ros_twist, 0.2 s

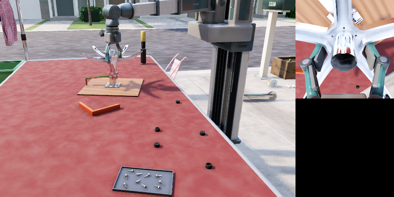R 696 309 154, 1 0 -100, -82 -57 -1, 66. Base. Camera 787 1658 456, -18 -91 -36, -98 20 0

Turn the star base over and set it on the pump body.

twist: {linear: {x: 0.000, y: 0.000, z: -0.002}, angular: {x: -0.02, y: -0.01, z: 0.00}}
gripper: {position: 0.056}
cmd_vel: {linear: {x: 0.000, y: 0.000}, angular: {z: 0.00}}
